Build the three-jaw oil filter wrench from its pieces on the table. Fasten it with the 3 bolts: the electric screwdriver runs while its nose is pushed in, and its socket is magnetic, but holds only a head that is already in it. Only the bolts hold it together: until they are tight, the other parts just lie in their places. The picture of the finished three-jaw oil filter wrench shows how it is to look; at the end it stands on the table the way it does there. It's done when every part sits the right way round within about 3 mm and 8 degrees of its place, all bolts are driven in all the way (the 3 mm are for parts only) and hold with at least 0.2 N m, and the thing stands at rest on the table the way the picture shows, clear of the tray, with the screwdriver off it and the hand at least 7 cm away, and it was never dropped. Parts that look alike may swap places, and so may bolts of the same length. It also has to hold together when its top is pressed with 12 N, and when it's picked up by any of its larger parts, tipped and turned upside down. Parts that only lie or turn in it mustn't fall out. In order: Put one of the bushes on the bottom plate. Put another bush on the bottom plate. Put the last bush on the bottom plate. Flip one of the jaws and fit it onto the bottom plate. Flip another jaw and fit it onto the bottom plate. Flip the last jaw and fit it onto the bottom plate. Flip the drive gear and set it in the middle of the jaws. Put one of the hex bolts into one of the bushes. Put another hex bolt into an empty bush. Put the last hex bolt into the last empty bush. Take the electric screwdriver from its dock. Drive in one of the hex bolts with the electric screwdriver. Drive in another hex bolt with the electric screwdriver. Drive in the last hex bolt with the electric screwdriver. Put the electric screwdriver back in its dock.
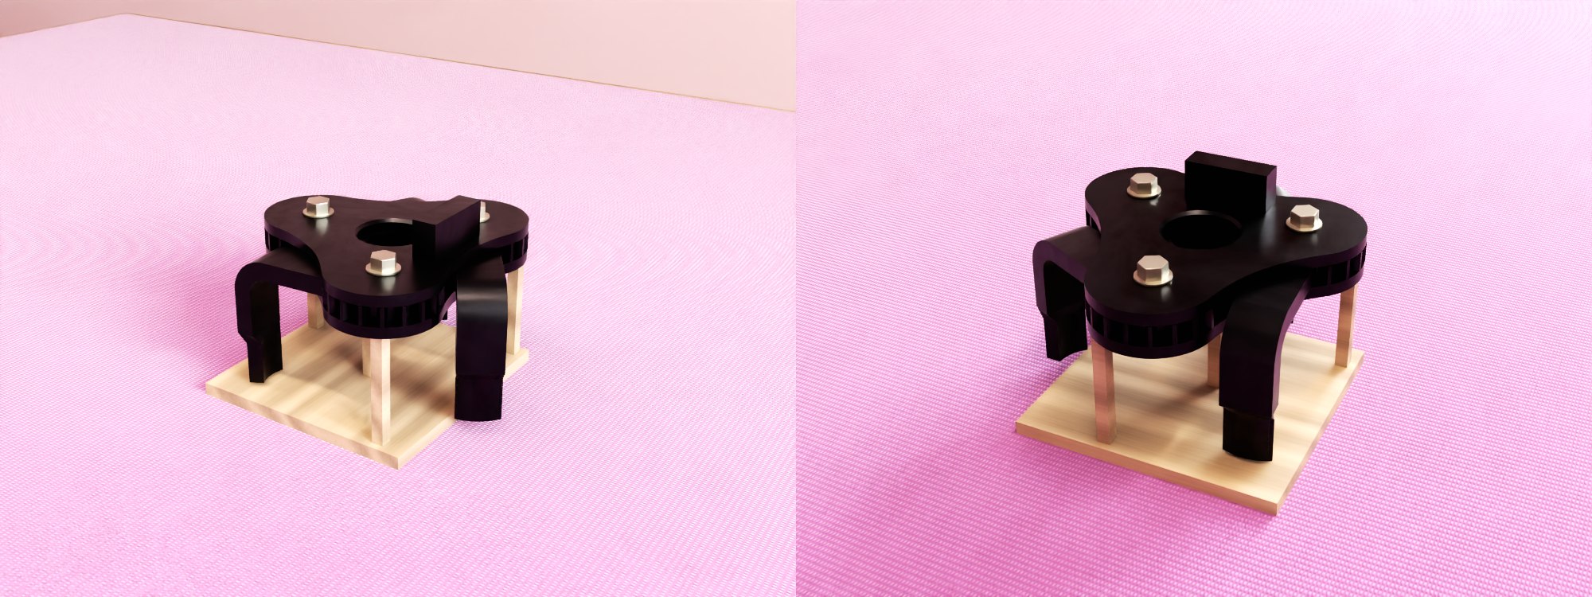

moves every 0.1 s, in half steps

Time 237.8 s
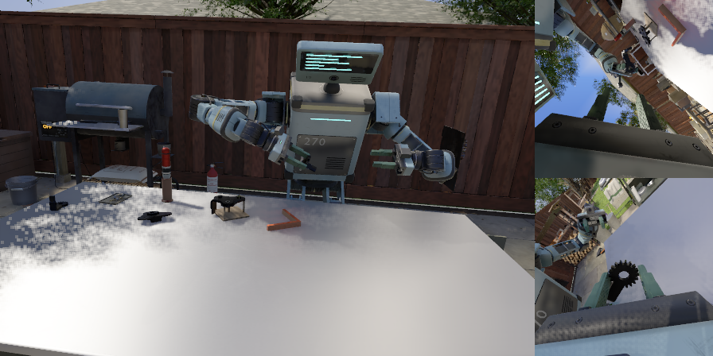C516 R537572556589546498472549417049e436532612 L598565559400501501500554416045e692588621

R404530525540522541500 L528464504446500501506
R404530525538524541500 L530460503446502501500
R404530523534528541500 L532458501446502501505
R402530523532532541500e480508544 L534454501446500501500
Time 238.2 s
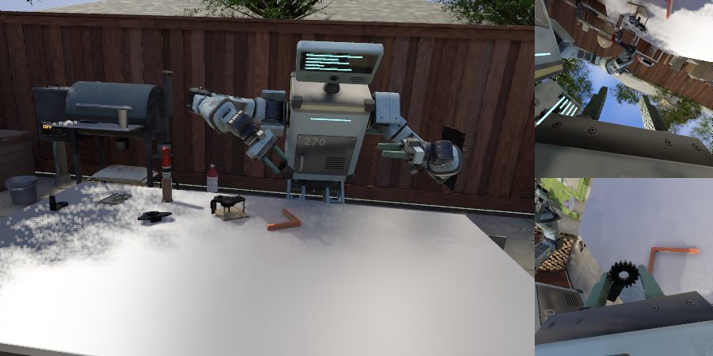C516 R516579561571571499443556440049e431527622 L605556560400501501499515401056e693588622

R402526523530534540500 L536452503444500501506
R402524523526536540500e483518540 L537454505444500501500
R400522525524536542500 L536454503446500503506
R398526525522538542500 L534454503448502503500
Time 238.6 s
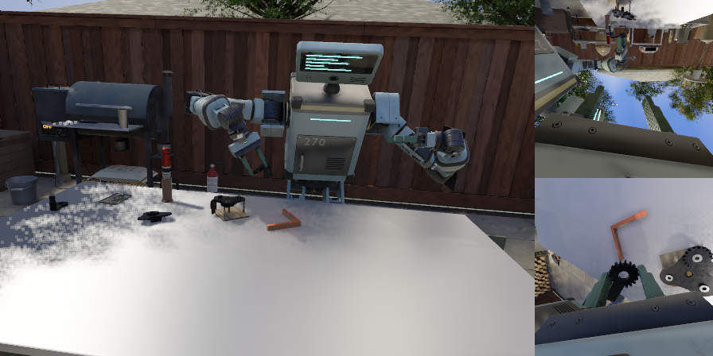C516 R494584566546589499415544470049e427531632 L613546561400500501499474404068e693587621

R400526523518540541500 L532456501454502500503
R403526521514540541500 L526462502462500499500
R413522520511540539500 L518472500472500500500
R429520516509538537500 L512484499482500502500
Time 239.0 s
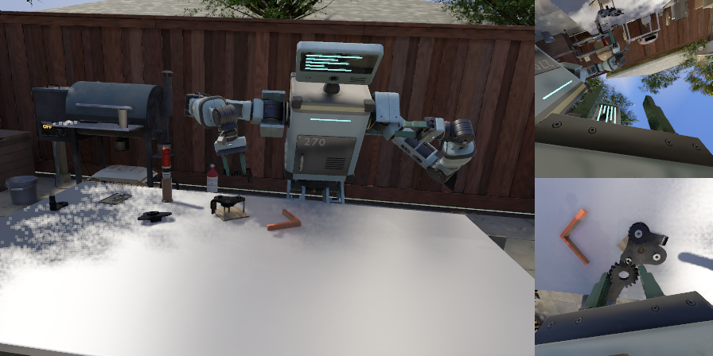C516 R474590571518598499402518502049e425534638 L619538561400501501499447416071e692586618

R443520513505530532500 L508492499490500501500
R451520510502520522500 L504498500496500500500
R459524510501512512500 L500500500498500500504
R468534507 L498500500500500500500
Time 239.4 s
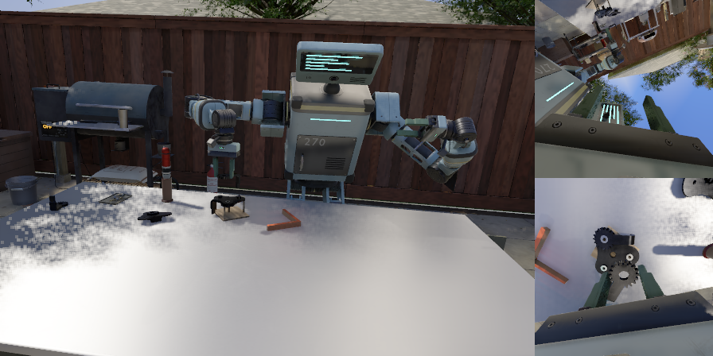C516 R463595574500600500402500519049e425536641 L620537561400500501499442418074e692586617

R482544504
R494550501 L500500500500500500497
R500550500
R500546498
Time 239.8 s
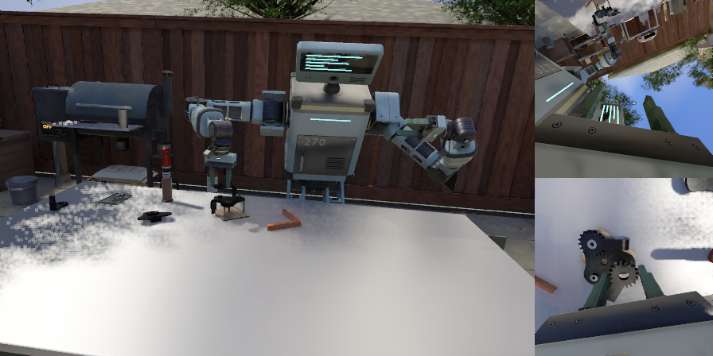C516 R460605574500600500402500519049e425538641 L620537561400500501499442418072e692586617

R500534498
R500520500
R500510502
hold
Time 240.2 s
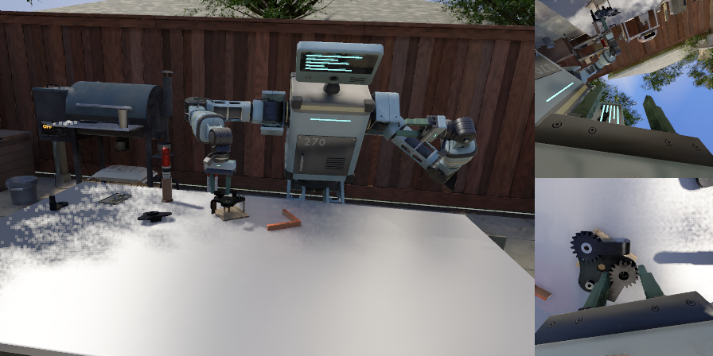C516 R460611574500600500402500519049e425538640 L620537561400500501499442418072e692586617

hold
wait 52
R500500500500502500500
R500500500500504500500
R500500500502506500500
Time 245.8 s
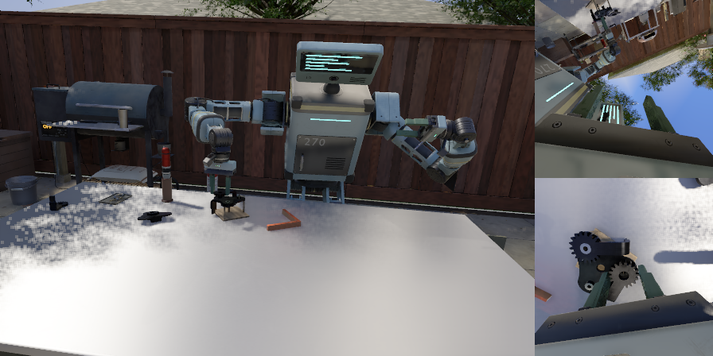C516 R460611574500600500402500521049e425538640 L620537561400500501499442418072e692586617

R500500500502508500500
R500500500500506500500
R500500498500506500500
R500502498500506500500
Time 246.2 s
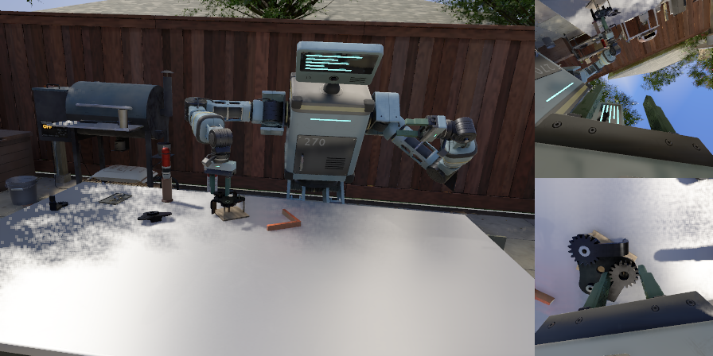C516 R460611574500600500404500526049e425538640 L620537561400500501499442418072e692586617

R500502498500506500500
R500502500
R500502502
R502504502
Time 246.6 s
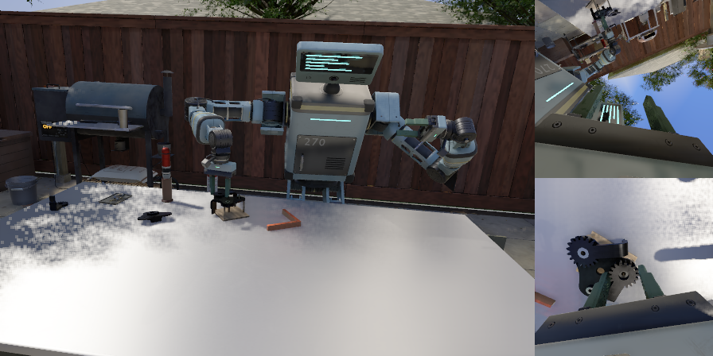C516 R460612574500600500404500528049e425538639 L620537561400500501499442418072e692586617

R502508502
R502508502
R500506502
R500504502
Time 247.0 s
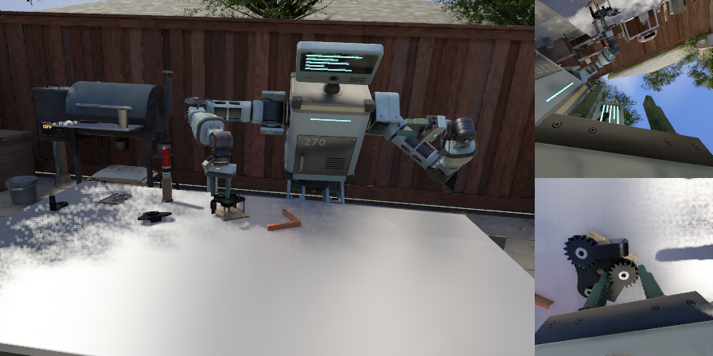C516 R460614574500600500404500528049e425538639 L620537561400500501499442418072e692586617

hold
hold
R500498500
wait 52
R500498498
hold
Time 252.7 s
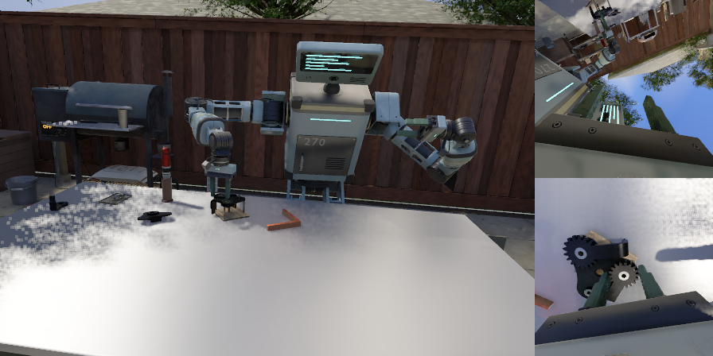C516 R460614574500600500404500528049e425538639 L620537561400500501499442418072e692586617

hold
R500500500
hold
hold
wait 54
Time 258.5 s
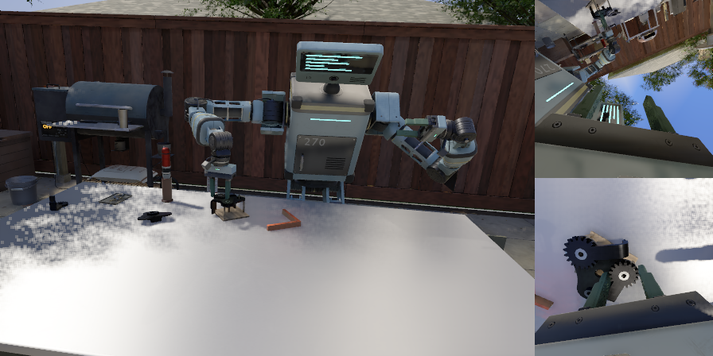C516 R460614574500600500404500528049e425538639 L620537561400500501499442418072e692586617

R500498500500500500514
R500498500500500500508
hold
hold
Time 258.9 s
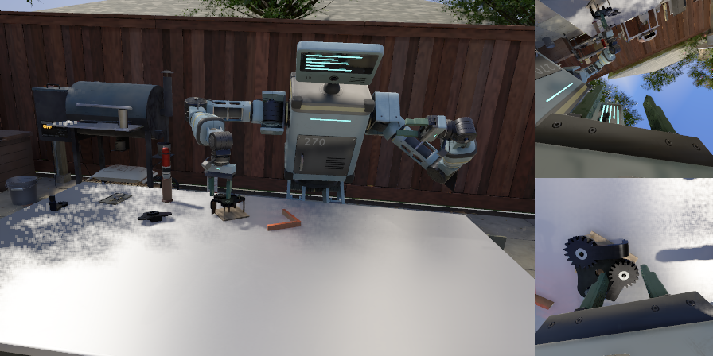C516 R460614574500600500404500528057e425538639 L620537561400500501499442418072e692586617

hold
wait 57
R500492500
R498482500
R496468498
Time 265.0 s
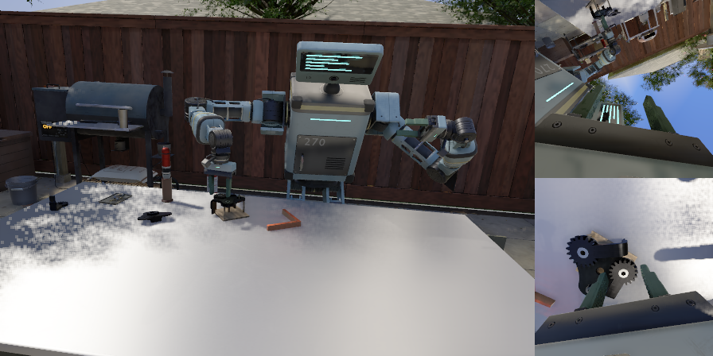C516 R460611574500600500404500528057e425538640 L620537561400500501499442418072e692586617

R492456495500498500500
R473454484500496500500
R453460472500492500500
R438466459500482500500
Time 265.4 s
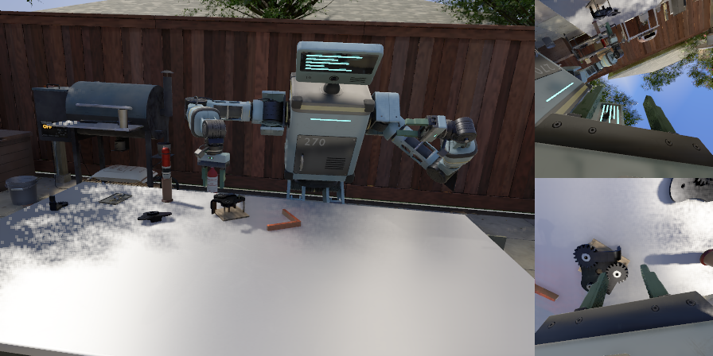C516 R453602569500600500403500523057e425538641 L620537561400500501499442418072e692586617

R430472452500476500504
R425476448500476500500
R423480449500478500500
R423480451500478500500
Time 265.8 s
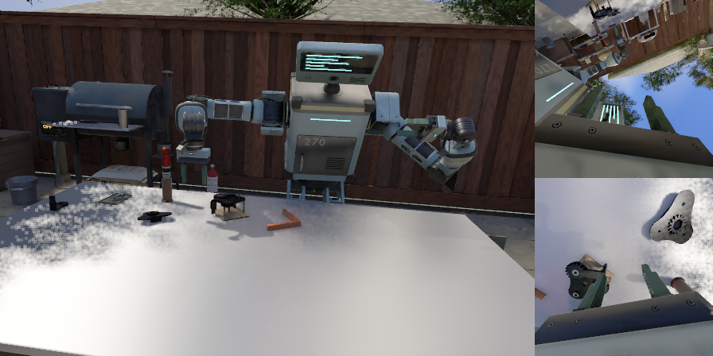C516 R436597558501600500400501506061e426535635 L620537561400500501499442418072e692586617

R423478449500478502500e512480459
R425480450500478502500
R429484452498480500503
R440490459498484500500
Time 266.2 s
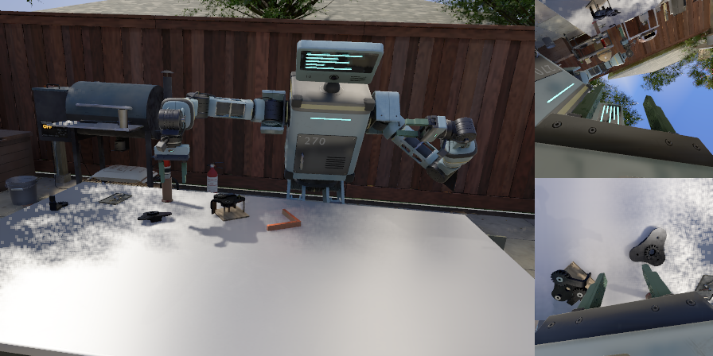C516 R421593548501600500400501490064e429532625 L620537561400500501499442418072e692586618

R451490468498488502500
R466492479500490502496
R479496488500494502500
R490498495
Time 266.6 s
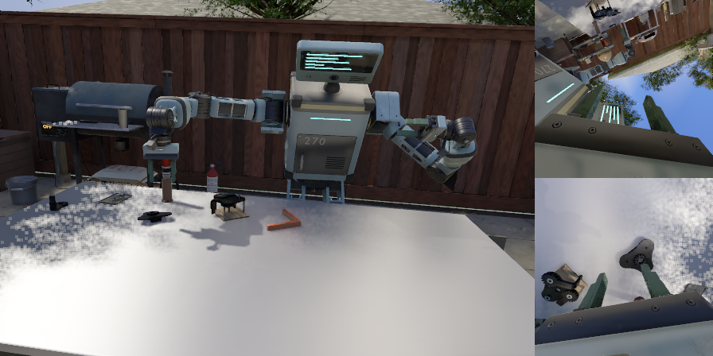C516 R414592544500600500401500484060e432531619 L620537561400500501499442418072e692586618

hold
hold
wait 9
B500499500
B500496500
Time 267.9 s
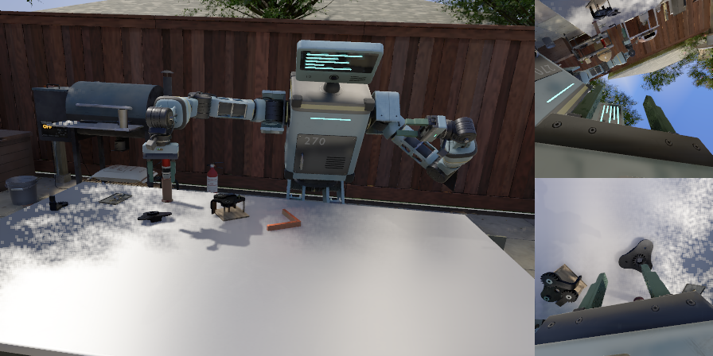C516 R414591544500600500401500484060e432531619 L620537561400500501499442418072e692586618

B499492500
B498489500
R498502500 B498486500
B498484500
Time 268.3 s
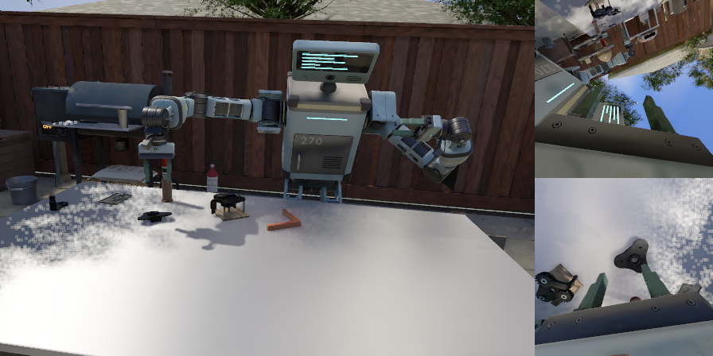C516 R409591545500600500401500484060e428531619 L615537562400500501499442418072e687586618

B498481500
B497478500
B497475500
B497473500
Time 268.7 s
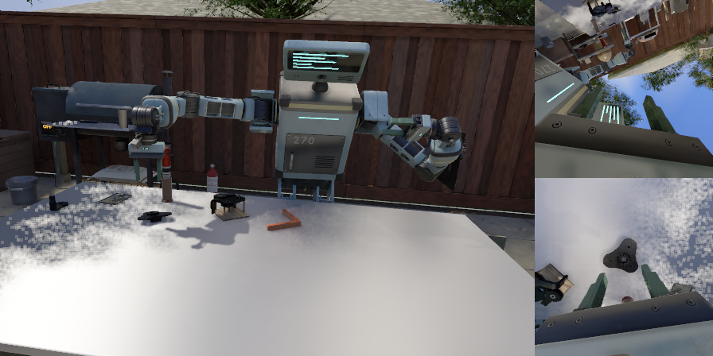C516 R400591546500600500401500484060e418531620 L606537563400500501499442418072e678586620

B497471500
B496469500
B496467500
B496465499
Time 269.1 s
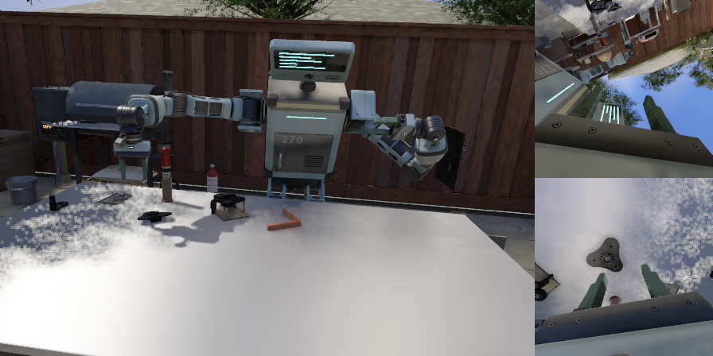C516 R387591547500600500401500484060e405531622 L593537564400500501499442418072e664586621

B495463499
B495462500
B495462500
B495462500
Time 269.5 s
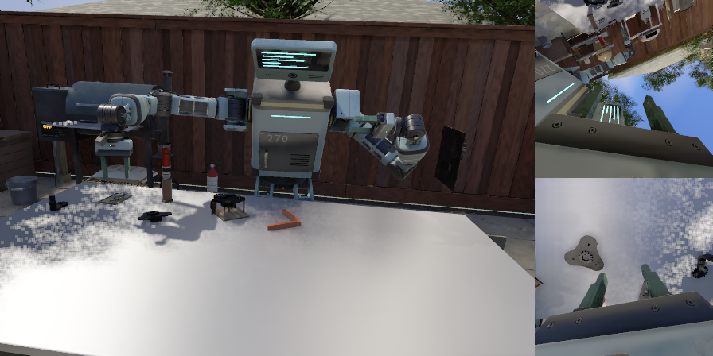C516 R370591550500600500401500485060e388531625 L576537567400500501499442418072e648586623

B496461500
B496460500
B495460500
B495461500
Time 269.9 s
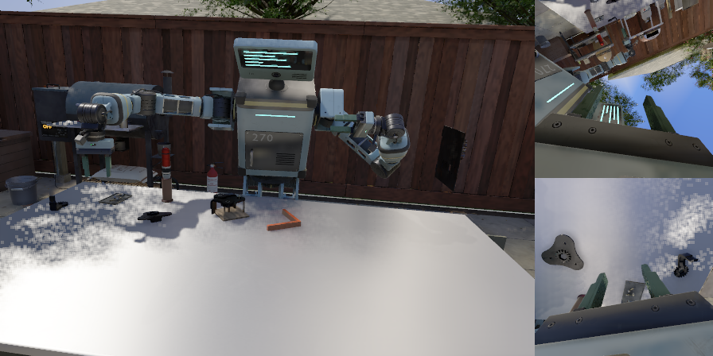C516 R353592552500600500401500485060e371531627 L559537569400500501499442418072e631586626

B495462500
B495463500
B496464500
B496465500
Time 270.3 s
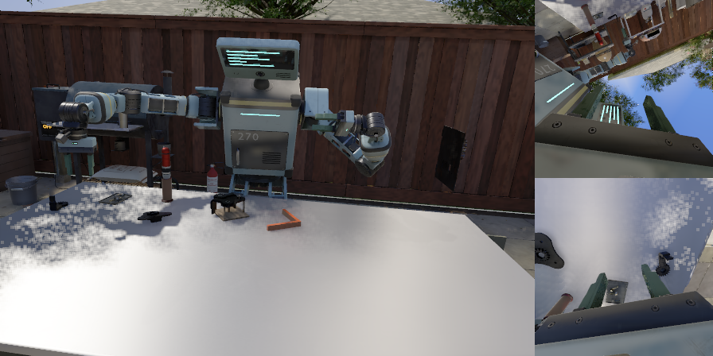C516 R337591554500600500401500485060e355531629 L542537571400500501499442418072e615586628

B496467499
B496469499
B496470500
B497472500
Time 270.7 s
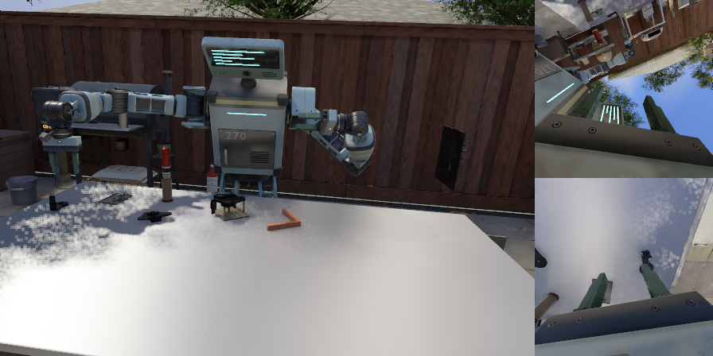C516 R323591557500600500401500485060e341531631 L528537573400500501499442418072e601586630

B497475500
B497478500
B498481500
B498483500
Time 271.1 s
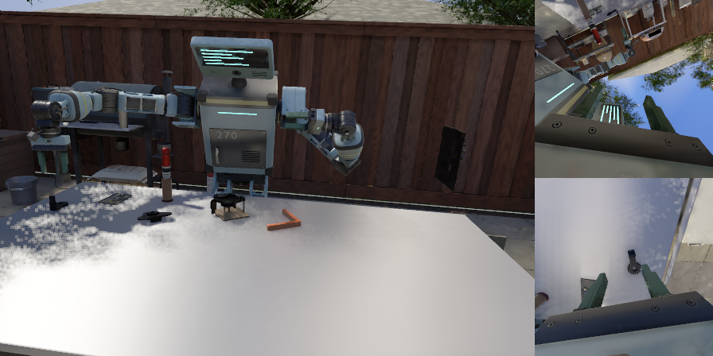C516 R313591558500600500401500485060e331531632 L518537574400500501499442418072e591586631

B498486500
B499489500
B499493500
B499496500
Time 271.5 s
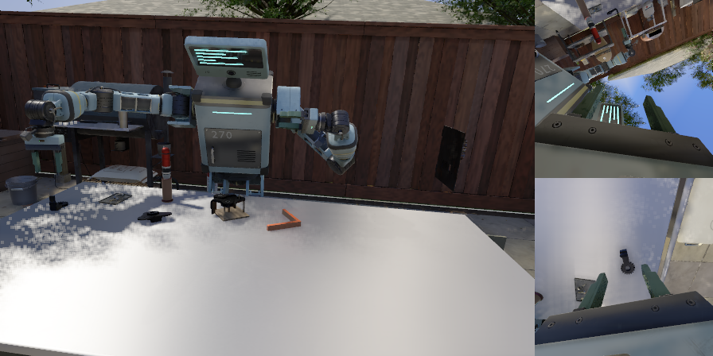C516 R308592559500600500401500485060e326531633 L513537575400500501499442418072e586586632

hold
hold
hold
hold
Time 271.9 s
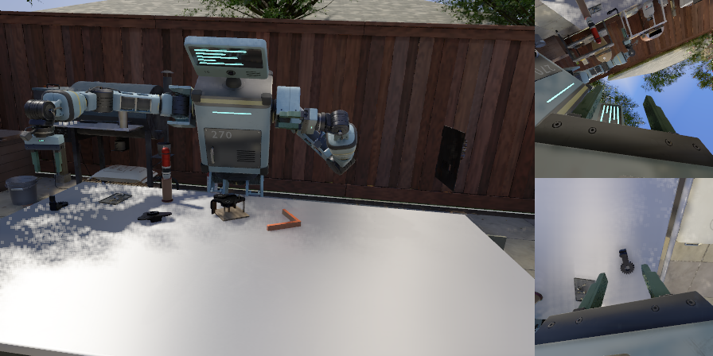C516 R307591559500600500401500485060e326531633 L513537575400500501499442418072e585586632

hold
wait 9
R500502500
R500512500
R500524500
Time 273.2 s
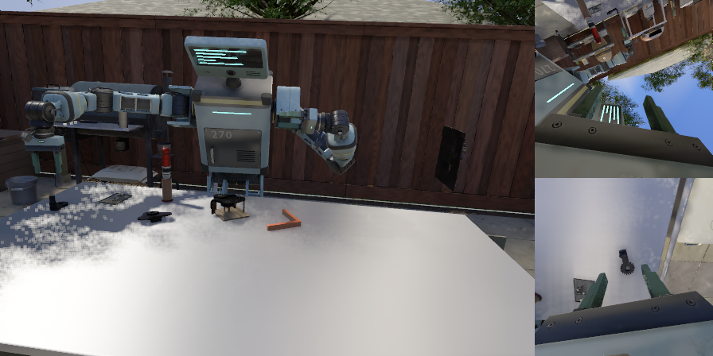C516 R307593559500600500401500485060e326532633 L513537575400500501499442418072e585586632

R504544498
R506560495
R504568496
R500564496
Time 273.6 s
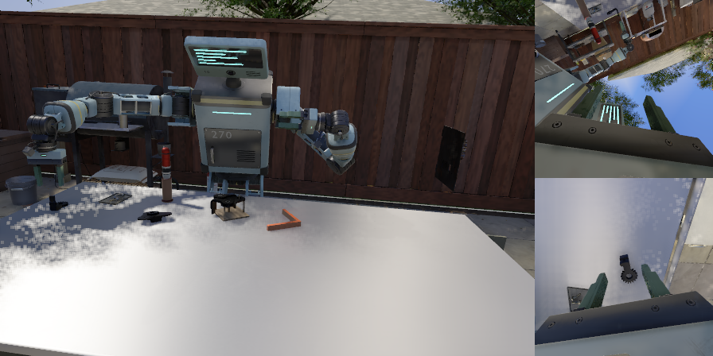C516 R308606558500600500401500485060e326536631 L513537575400500501499442418072e585586632

R500546496
R500526498
R500510500
R500502500500498500500
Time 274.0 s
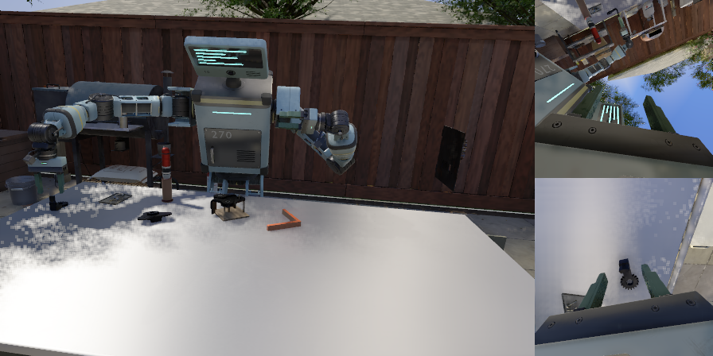C516 R308611558500600500401500485060e327538630 L513537575400500501499442418072e585586632

hold
R500500500
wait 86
R500500500500500500496
R500502500
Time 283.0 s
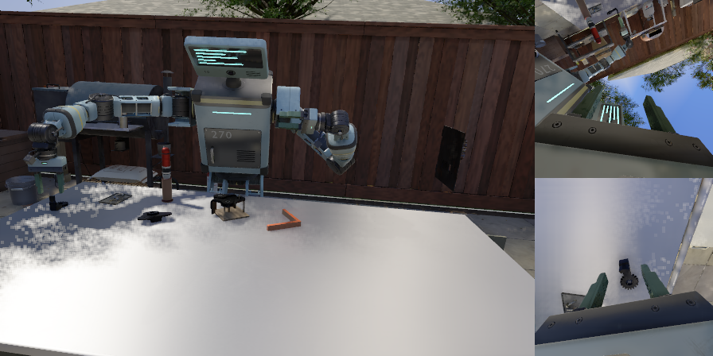C516 R308611558500600500401500484056e327538630 L513537575400500501499442418072e585586632

R500506500500500500488
R500510500
R500510500500500500488
R500512500
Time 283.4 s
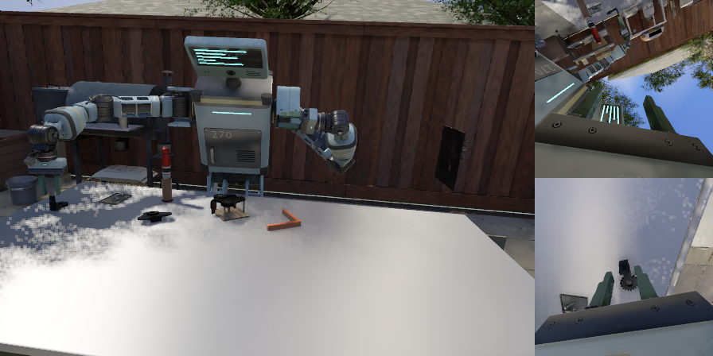C516 R308613558500600500401500484032e327539630 L513537575400500501499442418072e585586632

R500520500
R500532500
R500540500
R500544500
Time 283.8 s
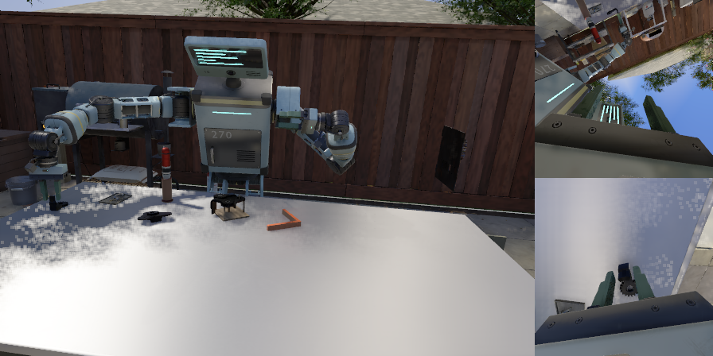C516 R308619558500600501401500484032e328541628 L513537575400500501499442418072e585586632

R500538500
R500526500
R500516500
hold
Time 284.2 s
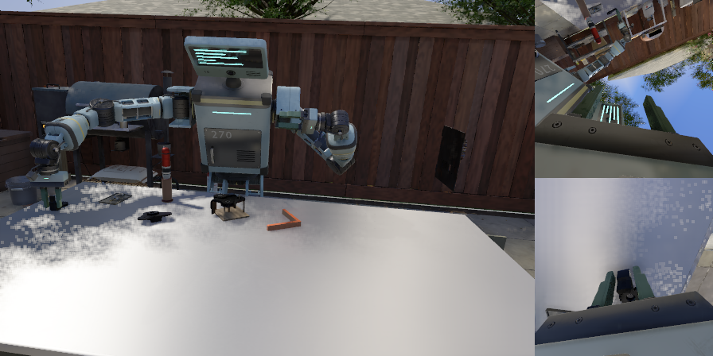C516 R308625558500600500401500484032e329544627 L513537575400500501499442418072e585586632

hold
R500500500500500500468
hold
hold
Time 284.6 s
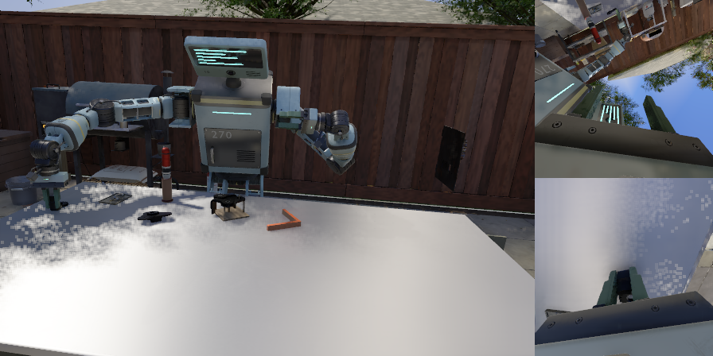C516 R308626558500600500401500484020e329544627 L513537575400500501499442418072e585586632

hold
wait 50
R500498500 L496500500
R500492500 L488500499
R500482500 L474500498
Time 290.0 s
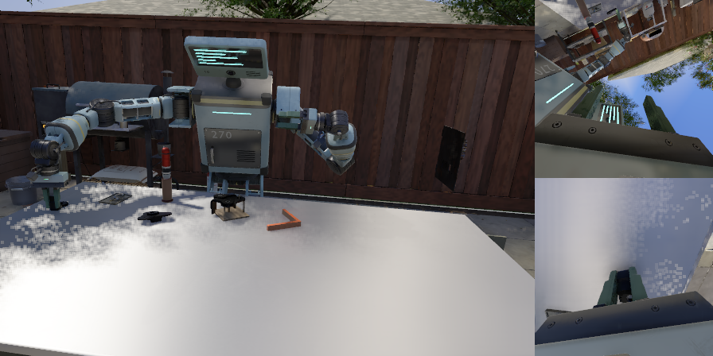C516 R308625558500600500401500484020e329544627 L512537575400500501499442418072e585586631

R498470500 L456500500
R500458500 L438500500
R502452500e495474509 L419500497
R512450499 L409500498
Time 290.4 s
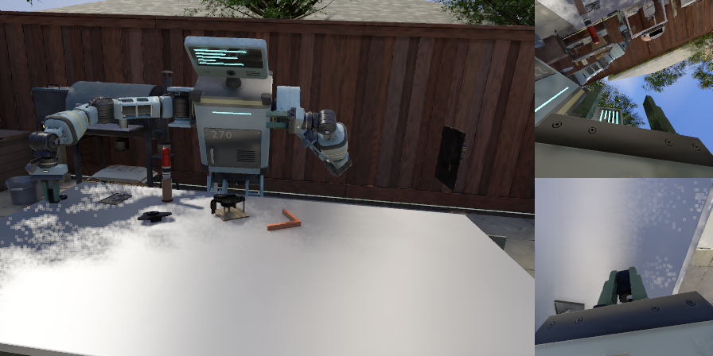C516 R308617558500600500401500484020e328540629 L499537575400500501499442418072e581587626

R530454499500502498500 L407500498
R552454501501504490500 L416500500
R572452501502506476500 L430502500500498500500
R586450500501508466500 L448502501
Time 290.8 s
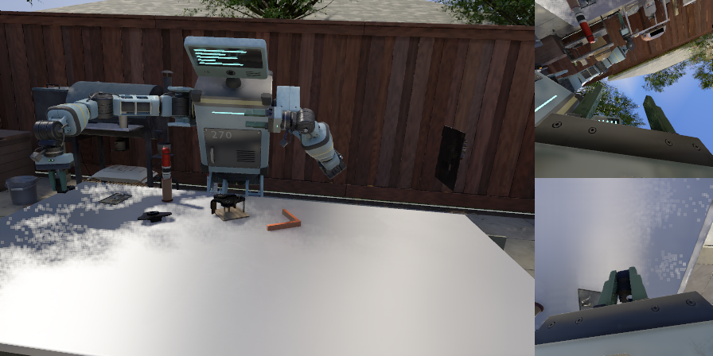C516 R319607557509600500401508487020e326537632 L481537574400500501499442418072e573588619

R595454501501510464500 L466500501
R599454503503508466500 L482500502
R602454501503508468500e498490504
R604452500503508468500
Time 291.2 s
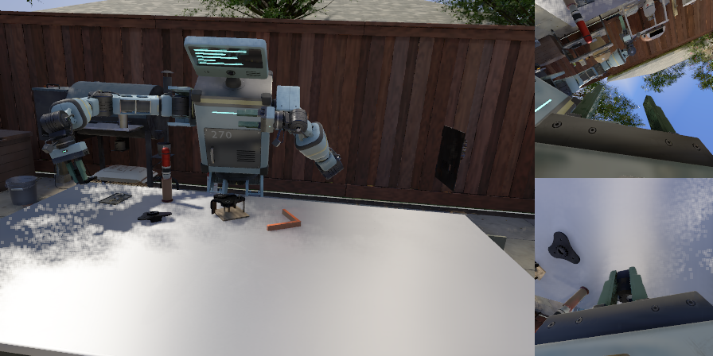C516 R339597558533594500406533493020e325535634 L476537575400500501499442418072e571588617

R604450500503508468500 L500500500
R603452503505508467500
R602452501505508467500
R602454501505506467500
